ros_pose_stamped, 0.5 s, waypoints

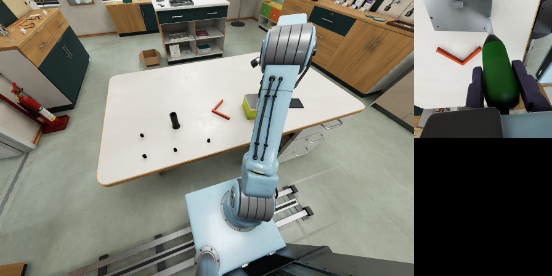R 521 -291 1008, -1 17 -98, -100 -9 -1, 36. Base. Camera 9 163 1407, 55 -17 -81, -30 -95 0
pose: {position: {x: 0.5209, y: -0.2910, z: 1.0080}, orientation: {x: -0.737, y: 0.671, z: 0.062, w: 0.061}}
gripper: {position: 0.0365}
base: {forward: 0.0000, left: 0.0000, turn_left: 0.000}

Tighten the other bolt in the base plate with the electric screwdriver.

pose: {position: {x: 0.5209, y: -0.2911, z: 1.0094}, orientation: {x: -0.736, y: 0.671, z: 0.065, w: 0.062}}
gripper: {position: 0.0267}
